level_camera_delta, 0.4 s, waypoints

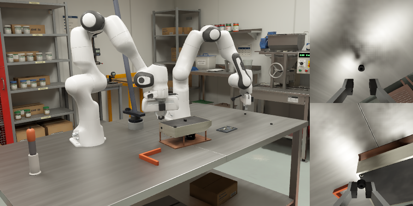R 20 392 1615, 0 100 0, 98 0 19, 14. L 654 485 2207, 0 100 0, 7 0 100, 28. Camera 1297, -1 19 98, 100 3 0

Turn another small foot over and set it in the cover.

R500514500500500500486 L500500500500500500500
